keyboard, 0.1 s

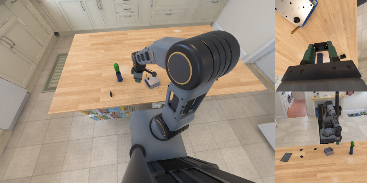R 7 535 391, -2 100 2, -18 2 -98, 37. Base. Camera 654, 0 88 47, 100 0 0

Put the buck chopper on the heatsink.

> d20 f3 w4 q6 x37
